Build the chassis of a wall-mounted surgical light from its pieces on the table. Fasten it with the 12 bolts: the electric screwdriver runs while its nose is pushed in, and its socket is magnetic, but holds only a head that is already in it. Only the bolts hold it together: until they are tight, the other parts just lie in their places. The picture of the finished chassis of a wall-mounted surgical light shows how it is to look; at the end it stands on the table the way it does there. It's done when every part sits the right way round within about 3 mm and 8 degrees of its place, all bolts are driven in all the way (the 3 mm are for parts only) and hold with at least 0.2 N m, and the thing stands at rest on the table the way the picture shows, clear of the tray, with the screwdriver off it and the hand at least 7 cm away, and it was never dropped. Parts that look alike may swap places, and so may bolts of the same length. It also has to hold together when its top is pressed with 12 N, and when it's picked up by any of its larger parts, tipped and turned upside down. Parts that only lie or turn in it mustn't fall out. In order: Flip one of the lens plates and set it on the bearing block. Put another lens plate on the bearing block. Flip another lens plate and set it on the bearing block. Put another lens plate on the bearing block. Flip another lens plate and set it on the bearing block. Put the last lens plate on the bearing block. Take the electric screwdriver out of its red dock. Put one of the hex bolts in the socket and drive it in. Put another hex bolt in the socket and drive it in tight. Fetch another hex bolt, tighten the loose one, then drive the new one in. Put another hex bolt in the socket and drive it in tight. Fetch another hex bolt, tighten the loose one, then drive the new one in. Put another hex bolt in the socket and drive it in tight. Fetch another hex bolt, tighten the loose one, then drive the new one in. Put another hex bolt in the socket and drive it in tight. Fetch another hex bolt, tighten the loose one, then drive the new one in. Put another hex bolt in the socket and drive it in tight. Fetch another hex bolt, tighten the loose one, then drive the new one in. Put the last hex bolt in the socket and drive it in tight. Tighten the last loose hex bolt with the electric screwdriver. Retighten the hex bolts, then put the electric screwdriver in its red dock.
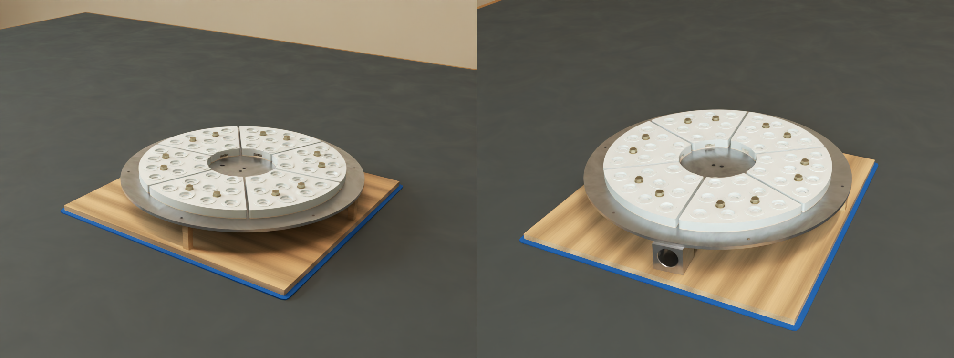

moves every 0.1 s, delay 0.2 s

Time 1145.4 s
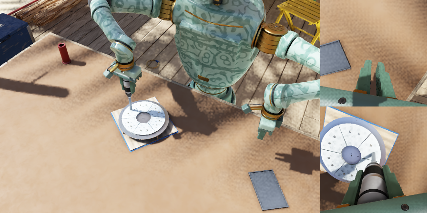C549 R467704452500600500414500551033e438643519 L592717402501600500540499592010e662663424

R500498501
hold
hold
hold
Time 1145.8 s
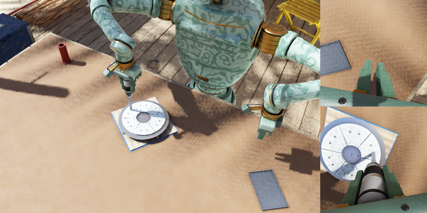C549 R467703452501600500414501551033e438642519 L592717402502600500540499592010e662663424

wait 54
R500502500
R500504500
R500506501
R500506501
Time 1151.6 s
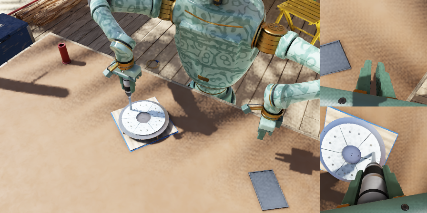C549 R467703452501600500414501551033e438643519 L592717402501600500540499592010e662663424

hold
hold
R500504500
hold
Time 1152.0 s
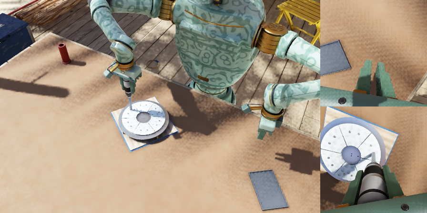C549 R467704452500600499414501551033e438643519 L592717402501600500540499592010e662663424

R500505501
hold
hold
hold
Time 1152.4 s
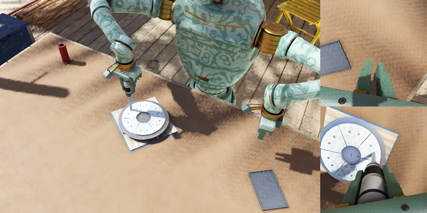C549 R467704452500600499414501551033e438643519 L592717402501600500540499592010e662663424

hold
hold
hold
hold
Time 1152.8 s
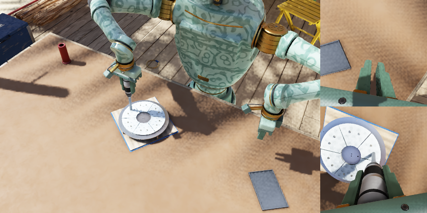C549 R467705452500600499414501551033e438643519 L592717402501600500540499592010e662663424

hold
hold
hold
hold
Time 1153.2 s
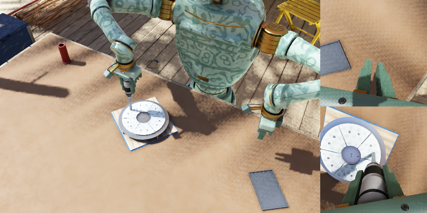C549 R467705452500600499414501551033e438643519 L592717402501600500540499592010e662663424

hold
hold
hold
hold
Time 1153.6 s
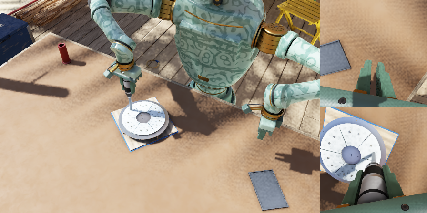C549 R467705452500600499414501551033e438643519 L592717402501600500540499592010e662663424

hold
hold
hold
hold
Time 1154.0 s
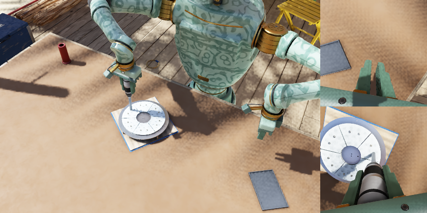C549 R467705452500600499414501551033e438643519 L592717402501600500540499592010e662663424

hold
hold
hold
hold
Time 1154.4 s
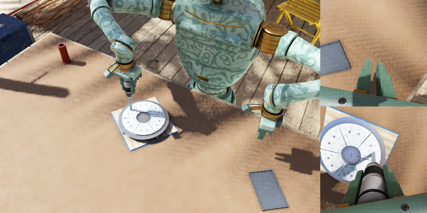C549 R467705452500600499414501551033e438643519 L592717402501600500540499592010e662663424

hold
hold
hold
hold
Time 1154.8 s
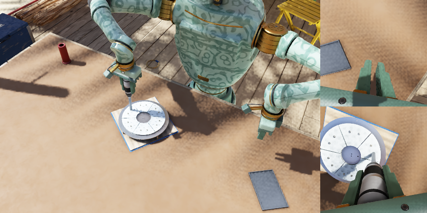C549 R467705452500600499414501551033e438643519 L592717402501600500540499592010e662663424

hold
hold
hold
hold
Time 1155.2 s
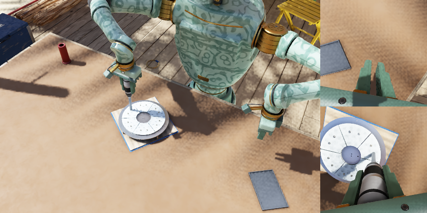C549 R467705452500600499414501551033e438643519 L592717402501600500540499592010e662663424

hold
hold
hold
hold
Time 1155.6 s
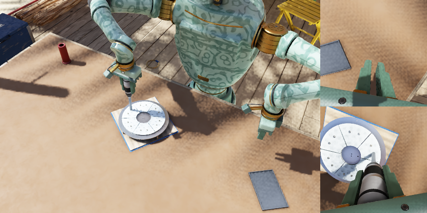C549 R467705452500600499414501551033e438643519 L592717402501600500540499592010e662663424

hold
hold
hold
hold
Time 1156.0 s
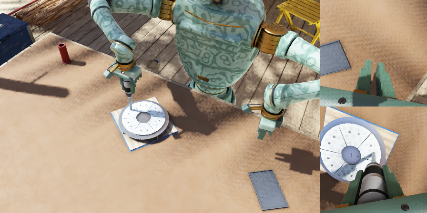C549 R467705452500600499414501551033e438643519 L592717402501600500540499592010e662663424

hold
hold
hold
hold
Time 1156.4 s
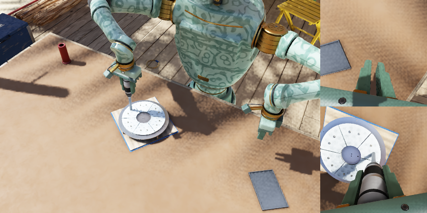C549 R467705452500600499414501551033e438643519 L592717402501600500540499592010e662663424

hold
hold
hold
hold
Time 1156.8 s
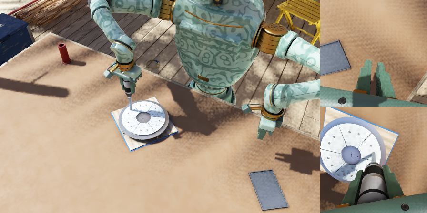C549 R467705452500600499414501551033e438643519 L592717402501600500540499592010e662663424

hold
hold
hold
hold
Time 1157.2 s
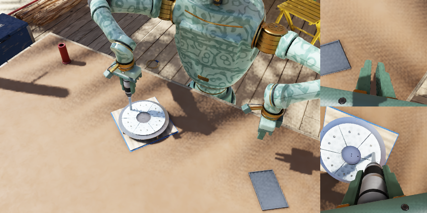C549 R467705452500600499414501551033e438643519 L592717402501600500540499592010e662663424

hold
hold
hold
hold
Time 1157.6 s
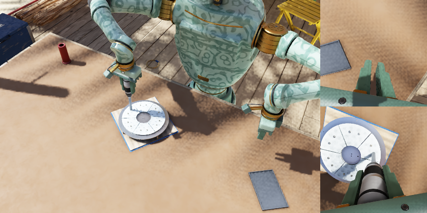C549 R467705452500600499414501551033e438643519 L592717402501600500540499592010e662663424

hold
hold
hold
hold
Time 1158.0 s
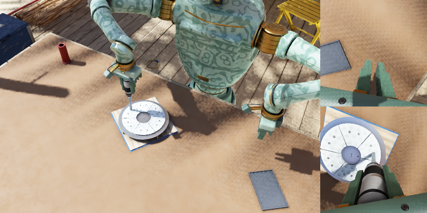C549 R467705452500600499414501551033e438643519 L592717402501600500540499592010e662663424

hold
hold
hold
hold
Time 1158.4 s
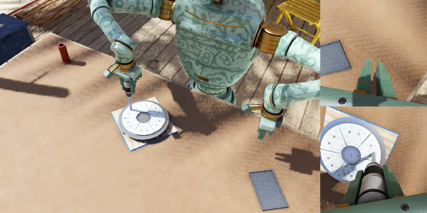C549 R467705452500600499414501551033e438643519 L592717402501600500540499592010e662663424

hold
hold
hold
hold
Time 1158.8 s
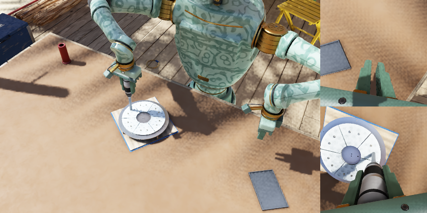C549 R467705452500600499414501551033e438643519 L592717402501600500540499592010e662663424

hold
R500502500
R500499501
R499497501
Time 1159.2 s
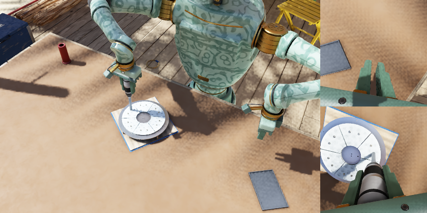C549 R467705452500600499414501551033e438643519 L592717402501600500540499592010e662663424

R499495501
R500493501
R500489501
R499488498
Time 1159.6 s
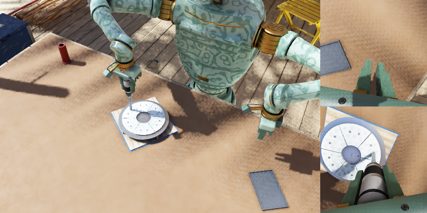C549 R467704452501600499414501551033e438643520 L592717402502600500540499592010e662663424

R497493492
R494497488
R494500487
R495501489
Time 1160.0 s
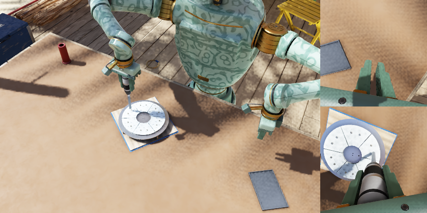C549 R466700451501600500414501551033e439641519 L592716402501600500540499592010e662663424

R498503494
R500503499
R500503501
R500502501
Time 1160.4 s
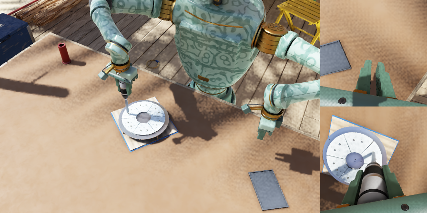C549 R464701446501600500414501551033e440642515 L592717402502600500540499592010e662663424

R500503501
R500502501
R500502501
R500503501
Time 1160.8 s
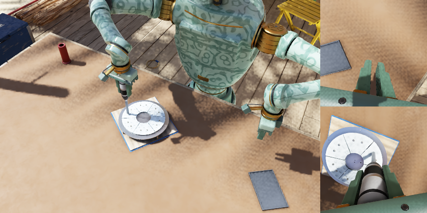C549 R464703446501600500414501551033e440643515 L592717402502600500540499592010e662663424

hold
hold
R500502501
hold
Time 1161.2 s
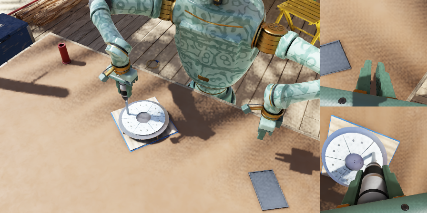C549 R464703446501600499414501551033e440643516 L592717402501600500540499592010e662663424

hold
R501502500
R501503501
hold
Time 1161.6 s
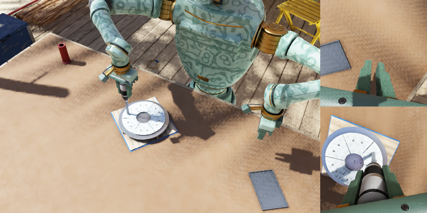C549 R464703446501600499414501551033e440644516 L592717402501600500540499592010e662663424

R500503501
hold
R500504501
hold
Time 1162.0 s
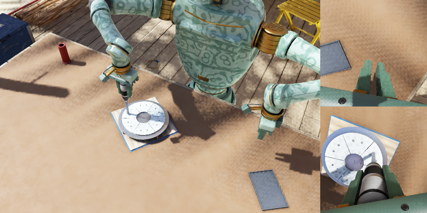C549 R464704446500600499414501551033e440644515 L592717402501600500540499592010e662663424

R500504501
hold
R500504500
R500504500
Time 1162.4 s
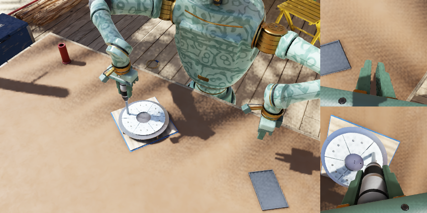C549 R464704446500600499414501551033e440644515 L592717402501600500540499592010e662663424

R500505501
hold
hold
hold
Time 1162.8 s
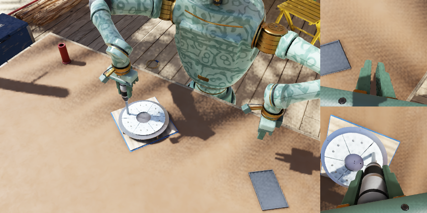C549 R464704446500600499414501551033e440644515 L592717402501600500540499592010e662663424

hold
hold
hold
hold
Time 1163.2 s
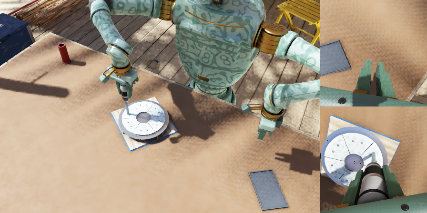C549 R464705446500600499414501551033e440644515 L592717402501600500540499592010e662663424

hold
hold
hold
hold
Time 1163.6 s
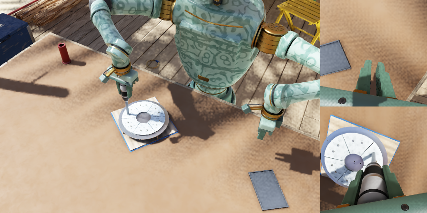C549 R464705446500600499414501551033e440644515 L592717402501600500540499592010e662663424

hold
hold
hold
hold
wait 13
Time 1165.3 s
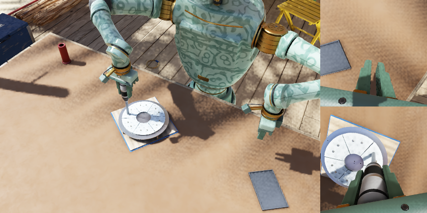C549 R464705446500600499414501551033e440644515 L592717402501600500540499592010e662663424

hold
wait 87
R500503501
R500500501
R500496501
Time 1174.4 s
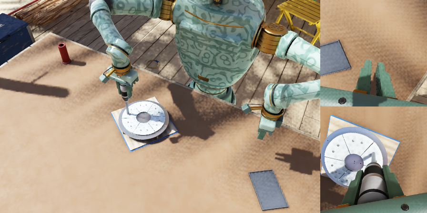C549 R464705446500600499414501551033e440644515 L592717402501600500540499592010e662663424

R500494500
R500493500
R500489501
R501490498
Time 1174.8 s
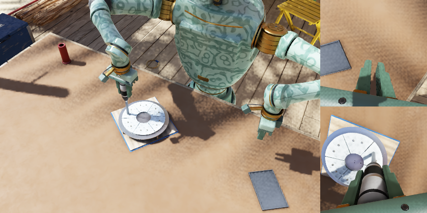C549 R464703446501600500414501551033e440644515 L592717402502600500540499592010e662663424

R501494492
R502497484
R502499478
R502499477
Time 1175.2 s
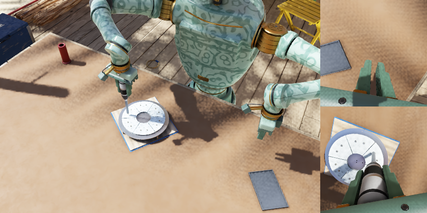C549 R464700444501600500414501551033e441642514 L592717402502600500540499592010e662663424

R502500481
R501502489
R501505496
R500505500
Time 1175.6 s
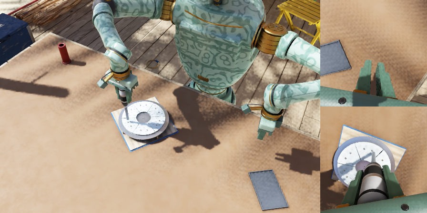C549 R465701435501600500414500551033e445643506 L592717402502600500540499592010e662663424

R500504500
R500503500
R501503501
R500504501
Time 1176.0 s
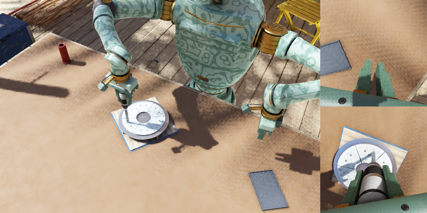C549 R465703434501600500414501551033e445644505 L592717402502600500540499592010e662663424

R500506501
R500508501
hold
hold
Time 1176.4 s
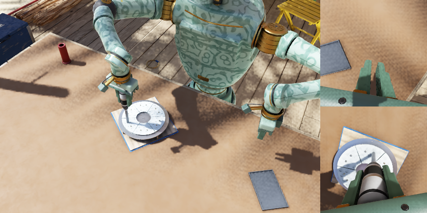C549 R465704434500600499414501551033e445645505 L592717402501600500540499592010e662663424

hold
hold
hold
hold
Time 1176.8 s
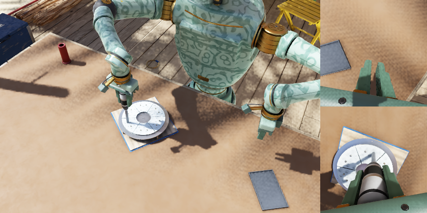C549 R465705434500600499414501551033e445645505 L592717402501600500540499592010e662663424

hold
hold
hold
hold
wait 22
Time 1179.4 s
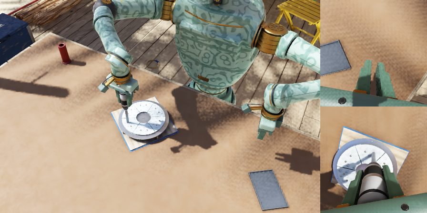C549 R465705434500600499414501551033e445645505 L592717402501600500540499592010e662663424

hold
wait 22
R500502501
R500499501
R500496501
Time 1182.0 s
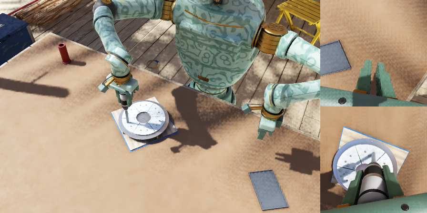C549 R465705434500600499414501551033e445645505 L592717402501600500540499592010e662663424

R500494501
R500492501
R500489501
R503491497
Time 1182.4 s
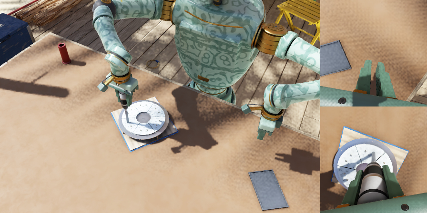C549 R465703434501600500414501551033e445645505 L592717402502600500540499592010e662663424

R507494492
R509497488
R510500487
R507503491
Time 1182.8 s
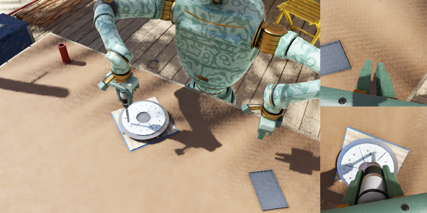C549 R467700432501600500414501551033e447643504 L592717402502600500540499592010e662663424

R503505497
R500505501
R500505501
R500504501
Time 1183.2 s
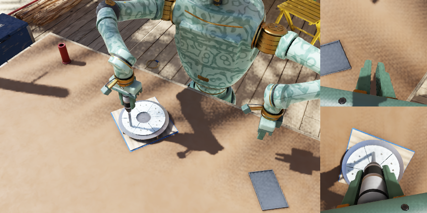C549 R469702429500600500414501551033e449644500 L592717402502600500540499592010e662663424

R500503501
R500506501
R500508500
R500508500
